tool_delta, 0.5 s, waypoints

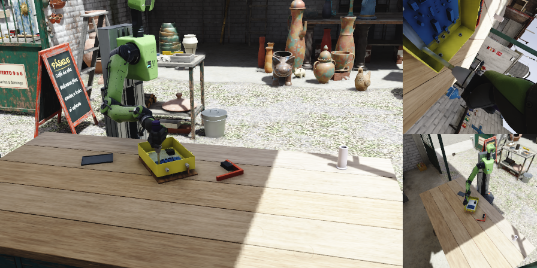R -218 645 1551, -20 15 -97, 97 13 -18, 0, tips 37 65 102, 19 34 72, 5 34 71, -9 30 67. Base. Camera 1590, -1 37 93, 100 3 0

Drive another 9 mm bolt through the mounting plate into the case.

R503500500500500500500t497506496i502511483m500508484r500511484 B500500500
